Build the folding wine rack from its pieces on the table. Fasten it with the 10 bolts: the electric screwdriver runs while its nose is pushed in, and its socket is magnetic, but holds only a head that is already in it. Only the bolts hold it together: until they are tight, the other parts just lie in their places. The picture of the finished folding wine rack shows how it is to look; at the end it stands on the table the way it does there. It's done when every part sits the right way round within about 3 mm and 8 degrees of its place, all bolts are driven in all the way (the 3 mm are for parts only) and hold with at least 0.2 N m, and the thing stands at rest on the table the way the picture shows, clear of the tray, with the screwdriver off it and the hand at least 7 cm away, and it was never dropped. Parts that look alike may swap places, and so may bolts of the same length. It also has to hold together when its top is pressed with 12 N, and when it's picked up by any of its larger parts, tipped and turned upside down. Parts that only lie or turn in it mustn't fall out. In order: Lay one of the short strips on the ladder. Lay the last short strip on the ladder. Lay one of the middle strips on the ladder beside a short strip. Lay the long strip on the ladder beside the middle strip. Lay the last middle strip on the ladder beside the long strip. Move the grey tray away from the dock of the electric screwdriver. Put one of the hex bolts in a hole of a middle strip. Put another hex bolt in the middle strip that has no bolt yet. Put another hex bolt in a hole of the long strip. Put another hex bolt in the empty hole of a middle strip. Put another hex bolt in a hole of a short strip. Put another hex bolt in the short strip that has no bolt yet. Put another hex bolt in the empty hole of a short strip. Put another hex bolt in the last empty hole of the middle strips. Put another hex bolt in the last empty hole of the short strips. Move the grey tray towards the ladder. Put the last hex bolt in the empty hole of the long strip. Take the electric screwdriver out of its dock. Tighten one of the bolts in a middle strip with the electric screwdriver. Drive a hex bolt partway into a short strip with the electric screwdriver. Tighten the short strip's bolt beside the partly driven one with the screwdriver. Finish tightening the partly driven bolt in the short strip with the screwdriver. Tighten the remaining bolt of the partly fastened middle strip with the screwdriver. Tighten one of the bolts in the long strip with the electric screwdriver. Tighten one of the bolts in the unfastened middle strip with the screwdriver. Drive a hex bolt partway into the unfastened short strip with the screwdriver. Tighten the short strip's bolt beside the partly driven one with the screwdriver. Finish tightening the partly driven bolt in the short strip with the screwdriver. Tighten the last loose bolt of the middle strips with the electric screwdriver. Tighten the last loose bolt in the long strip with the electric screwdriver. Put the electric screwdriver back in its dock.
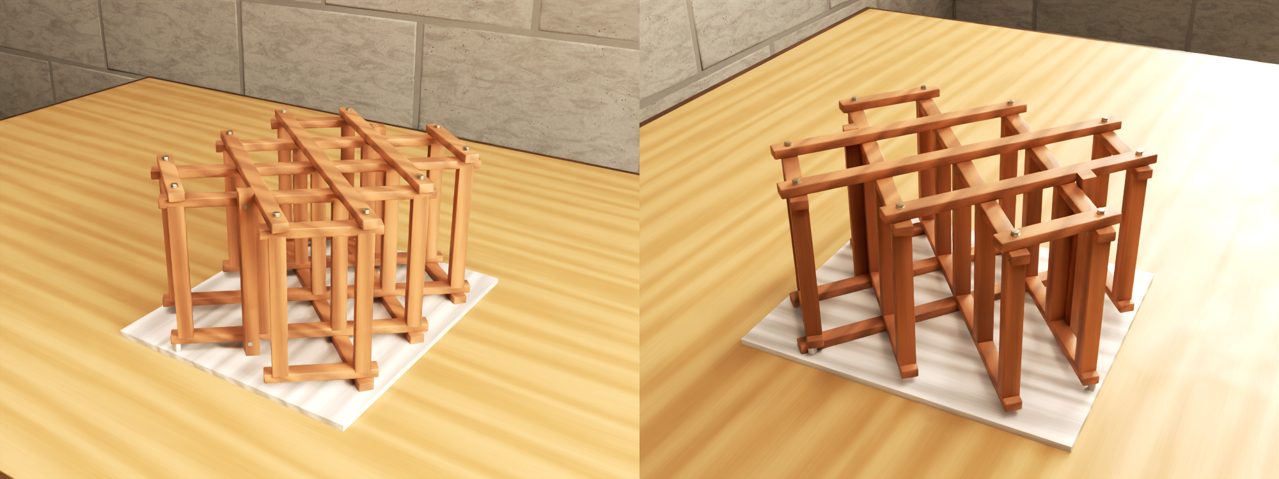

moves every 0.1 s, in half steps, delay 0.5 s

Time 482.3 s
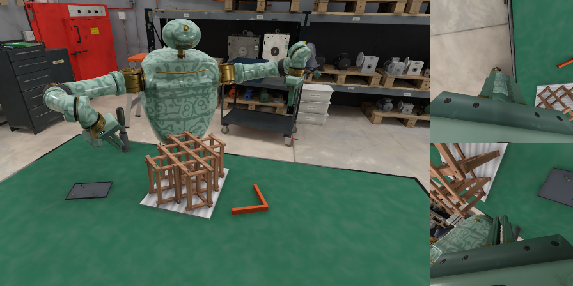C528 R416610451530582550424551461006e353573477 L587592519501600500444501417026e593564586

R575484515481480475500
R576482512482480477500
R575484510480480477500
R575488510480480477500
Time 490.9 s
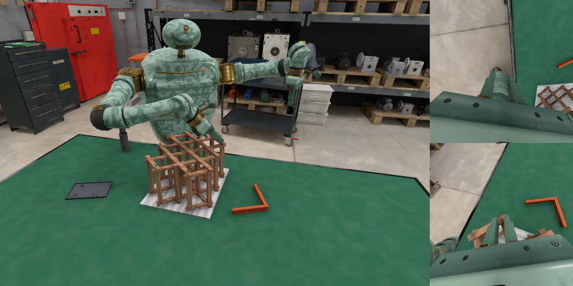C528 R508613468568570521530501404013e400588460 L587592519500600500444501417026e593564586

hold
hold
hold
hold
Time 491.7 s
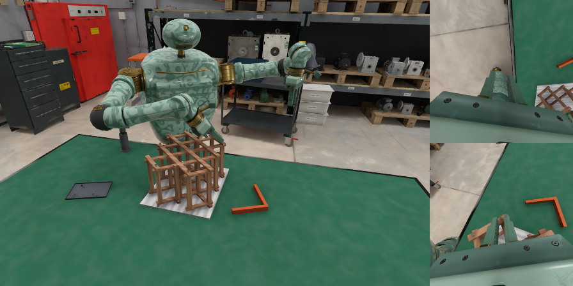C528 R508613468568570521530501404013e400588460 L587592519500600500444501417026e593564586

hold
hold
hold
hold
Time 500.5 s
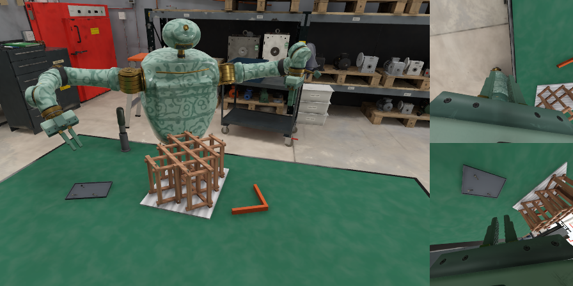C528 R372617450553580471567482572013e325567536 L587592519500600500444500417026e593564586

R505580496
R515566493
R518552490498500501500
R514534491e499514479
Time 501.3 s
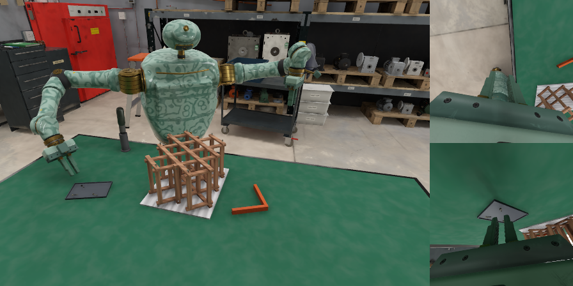C528 R364647452550580466556501583013e325572536 L587591519501600500444501417026e593564586

hold
hold
hold
hold
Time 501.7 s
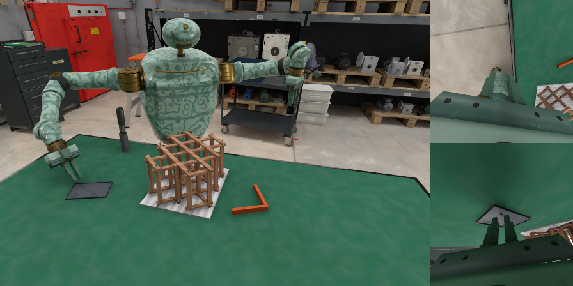C528 R366651451550579465556501583013e325574533 L587592519500600500444501417026e593563586

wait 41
R500498500500500500503
R502500499
R505500496500502500500
R511502494500504500496
R515504493500504500500
R514508491500504500500
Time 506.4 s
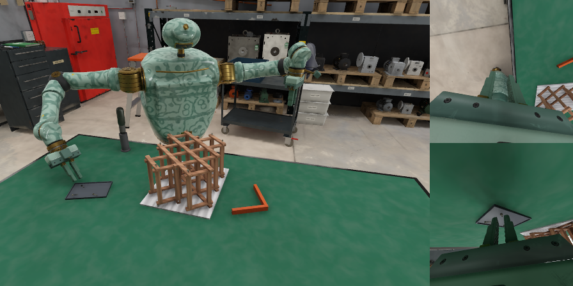C528 R366651451550580465556501583013e325574533 L587592519500600500444501417026e593563586

R510510492500506500500
R506510494
R505508496500502500500
R503508497
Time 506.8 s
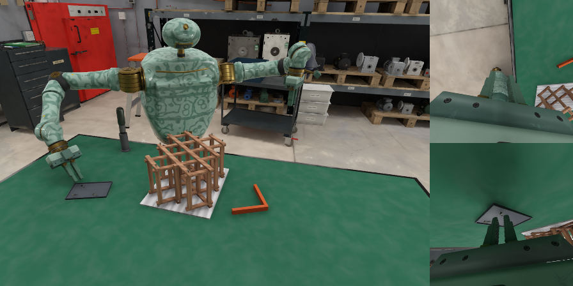C528 R367651450549580465557501582012e325574532 L587592519501600500444501417026e593563586

R502510499
R502508499
R502504499
R500502500
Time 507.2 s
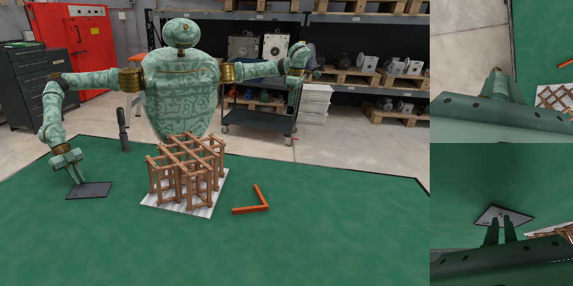C528 R369653448548580463560501580012e325574529 L587592519500600500444501417026e593563586

R500502500
R500502500
hold
R500500500500500500488
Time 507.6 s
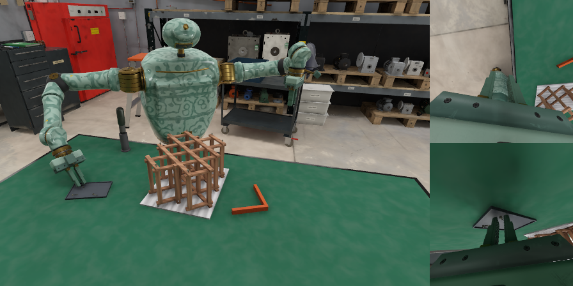C528 R370655448548580463560501580012e325574528 L587592519500600500444501417026e593563586

hold
hold
hold
hold
hold
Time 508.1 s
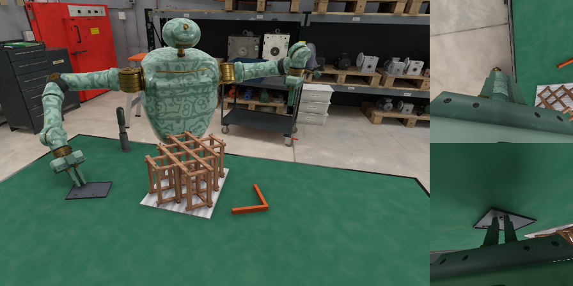C528 R370656448548580463560501580012e325574527 L587592519500600500444501417026e593563586

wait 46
R500492500
R501478502
R504454501
R513432500502502499500e498490524
R527418497508504497500
R539412495513508494500
R554418497518512490500
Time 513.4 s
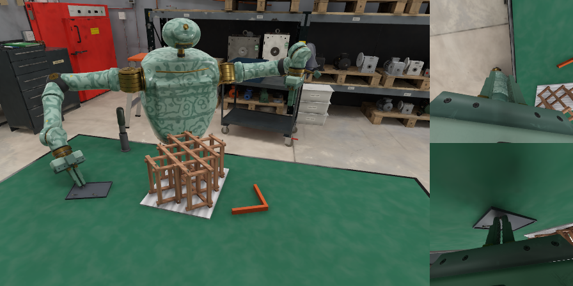C528 R370655448548580463560501580006e325574528 L587592519500600500444501417026e593563586

R566426501521516489500
R571436499526518489500e505502465
R573442497528518488500
R572452495528518488500
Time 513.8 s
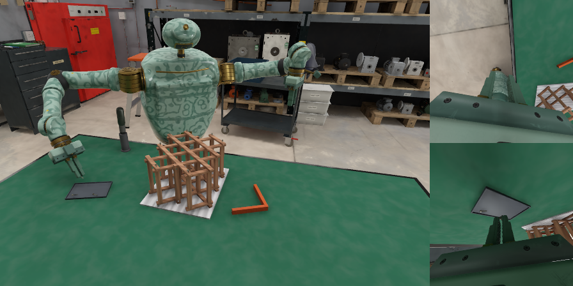C528 R373642448548580464561499579006e325572531 L587592519500600500444501417026e593564586

R571456497528520488500
R570462502528522490500
R572468501528522490500
R571472499528520490500
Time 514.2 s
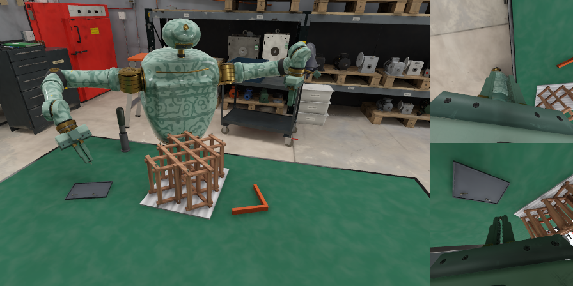C528 R386626447550582471569483570006e326570527 L587591519500600500444500417026e593564586

R571474499529520492500
R571476499530520494500
R571476497530520494500e535498435
R569478498530520494500
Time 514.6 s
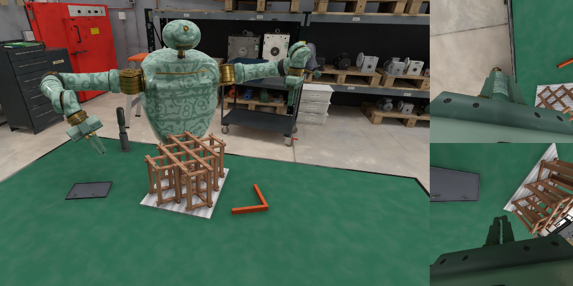C528 R403616447553583482578462550006e329571512 L587591519501600500444501417026e593564586

R568480500528522497500
R570484500529522499500e543498441
R571480499529520499500
R572480501531520498500
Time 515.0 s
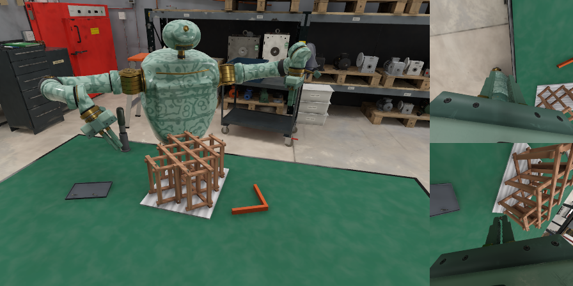C528 R417611446555583491581450531006e334573501 L587591519501600500444501417026e593564586

R571482503531522498500
R572484501530522501500
R571486497530520501500
R571488497530520502500
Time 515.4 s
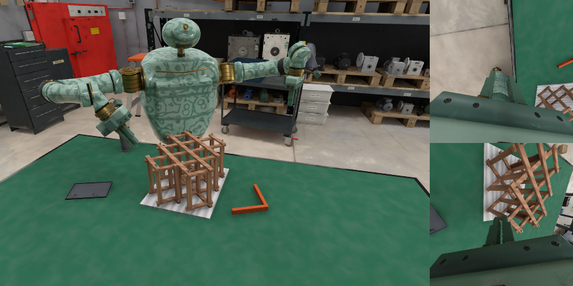C528 R432607446556583501583444506006e342572488 L587592519501600500444501417026e593563586

R573490498530520502500
R576490500528520503500e565492461
R574490500529520505500
R573488498531520504500
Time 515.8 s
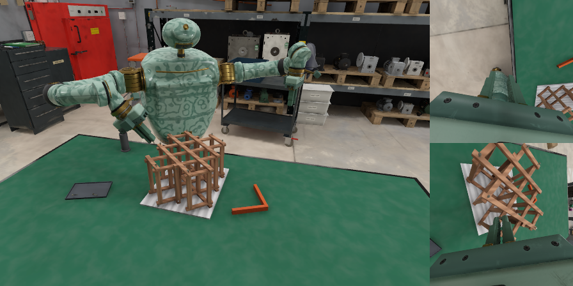C528 R447603446557581511581445480006e354572476 L587592519501600500444501417026e593563586

R573488498531520504500
R574494500530520507500
R575500498530518509500
R573504497528518509500
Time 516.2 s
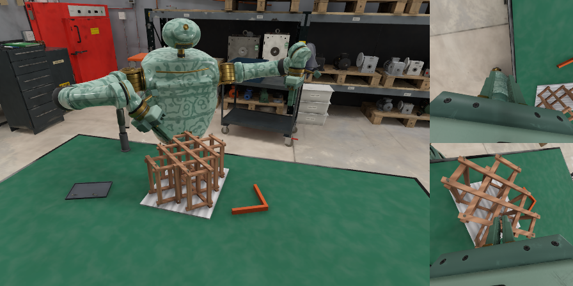C528 R465601446558579522577456454006e372571465 L587592519500600500444501417026e593564586

R570506500528518507500
R563510500526518508500
R558516497524516509500
R545522495516510505500
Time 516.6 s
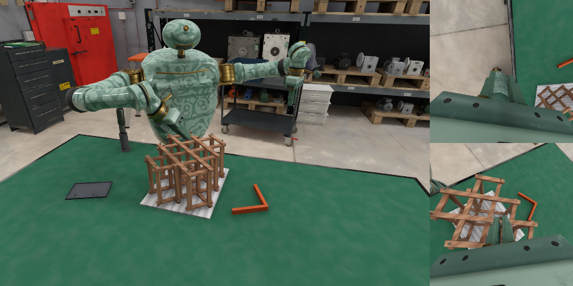C528 R479599445558576531572471437006e384571461 L587591519501600500444501417026e593564586

R528528497509506503500
R513524500
R505516503
R501508502
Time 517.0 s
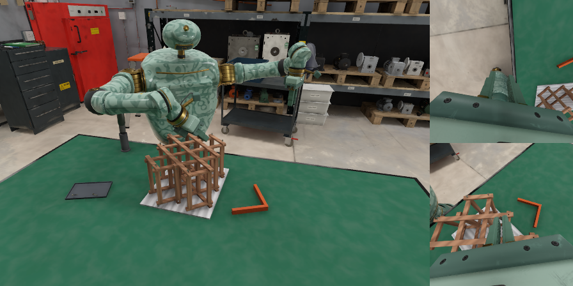C528 R494601445557572540564491424006e401572459 L587592519501600500444501417026e593564586

hold
hold
R498498501
hold
